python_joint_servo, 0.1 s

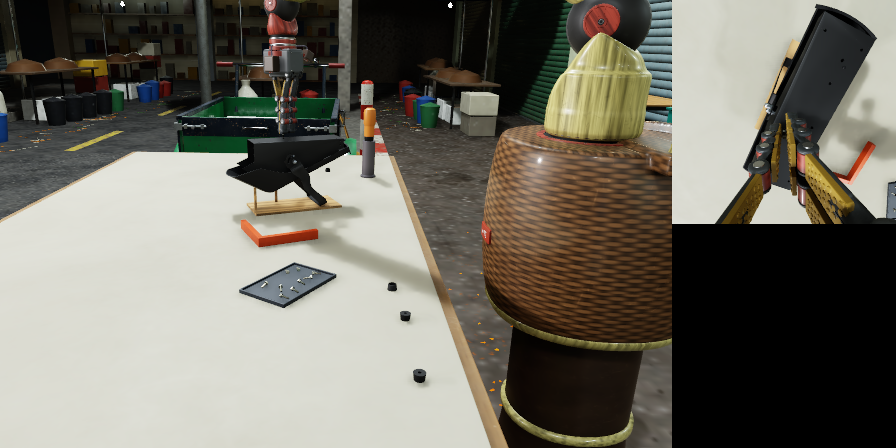R joints 33 38 19 71 2 54 -84, 623 -367 202, -1 4 -100, -77 64 3, 6. Torso joints 265. Base. Camera 467 990 400, 2 -95 -31, -100 -2 1
arm.servo_j([0.567, 0.657, 0.326, 1.243, 0.040, 0.939, -1.465])
arm.gripper.move(0.006)
torso.move(0.265)
base.move(0.000, 0.000, 0.000)

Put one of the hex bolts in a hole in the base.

arm.servo_j([0.566, 0.659, 0.329, 1.244, 0.040, 0.933, -1.464])
arm.gripper.move(0.000)
